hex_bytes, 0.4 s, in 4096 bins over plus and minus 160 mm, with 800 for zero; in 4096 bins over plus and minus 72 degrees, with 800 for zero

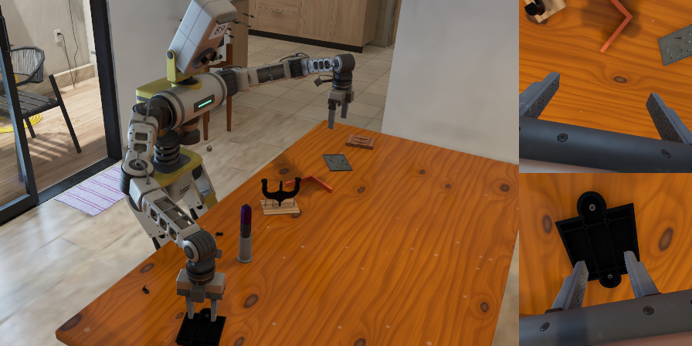R -112 925 967, 1 100 0, 99 -1 -14, 47. L 305 696 1719, 0 100 0, 50 0 87, 110. Base. Camera 993, 2 47 88, 100 -3 0

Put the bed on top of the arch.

80D7E987380080080092B800800800800800800000800800800
